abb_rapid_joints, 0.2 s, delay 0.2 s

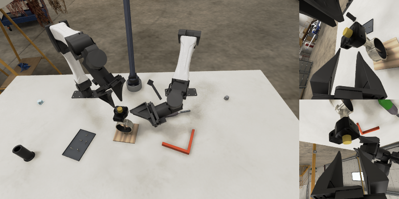R joints 43 1 84 55 83 -9, 336 -26 234, 39 52 -76, -81 59 0, 40. L joints 17 -3 135 -15 36 91, 351 42 188, 27 -93 -27, -45 12 -88, 39. Camera 752 130 717, -66 -3 -75, 0 100 -3
T_ROB_R: MoveAbsJ [42.6,1.2,84.1,54.7,82.9,-8.7], vmax, fine, tool0;
T_ROB_R: g_MoveTo 39.7;
T_ROB_L: MoveAbsJ [16.7,-3.0,134.8,-15.0,36.0,91.4], vmax, fine, tool0;
T_ROB_L: g_MoveTo 38.8;

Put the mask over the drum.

T_ROB_R: MoveAbsJ [42.6,1.1,83.9,55.6,82.9,-8.7], vmax, fine, tool0;
T_ROB_R: g_MoveTo 39.6;
